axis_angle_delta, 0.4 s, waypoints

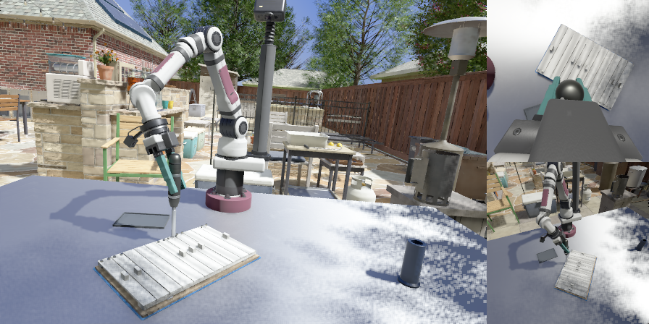R 332 -114 160, 13 42 -90, 95 -31 0, 31. Camera 1064 57 396, -98 -1 -21, -3 100 7

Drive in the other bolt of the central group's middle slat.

position: 0.0 0.1 -0.6; rotation: -0.87 -0.07 0.49 0.3; gripper: 0.0
